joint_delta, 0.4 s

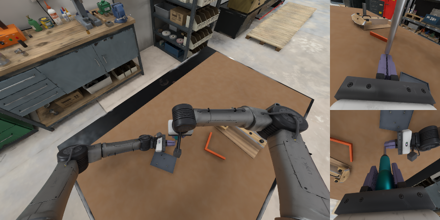R joints 76 29 -85 123 78 -96 93, 391 -61 266, 2 0 -100, -1 100 0, 34. L joints 45 29 -95 90 -2 23 -135, 390 -49 74, 0 -99 -14, -100 0 0, 1. Torso joints 395. Base. Head 0 60. Camera 227 0 768, 50 0 -87, 0 -100 0

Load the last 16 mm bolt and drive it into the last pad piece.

R495501497500492505499466 L499500503501501502499499 B500500500
